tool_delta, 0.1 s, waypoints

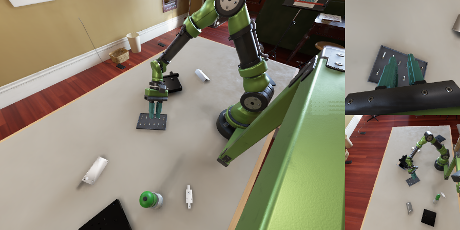R -84 470 342, -11 77 -63, -84 -41 -35, 24. Camera 537, 0 81 59, 100 0 0

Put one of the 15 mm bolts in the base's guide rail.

R504496502488521534500
